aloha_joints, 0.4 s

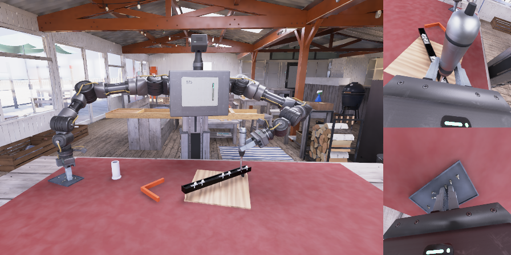R joints 65 86 -103 78 -52 6 136, 296 -708 15, 0 0 -100, 79 62 0, 7. L joints 44 59 -55 118 -50 22 -133, 403 171 182, -8 -88 -47, -100 9 0, 35. Torso joints 747. Base. Camera 1359 -188 527, -96 11 -24, 11 99 0
[0.763, 1.028, -0.965, 2.052, -0.874, 0.377, -2.320, 0.32, 1.127, 1.496, -1.802, 1.353, -0.904, 0.106, 2.376, 0.07, 0.747, 0.000, 0.000, 0.000]

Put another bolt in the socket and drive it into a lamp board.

[0.763, 1.029, -0.964, 2.053, -0.873, 0.378, -2.319, 0.00, 1.126, 1.496, -1.803, 1.352, -0.902, 0.108, 2.375, 0.00, 0.747, 0.000, 0.000, 0.000]
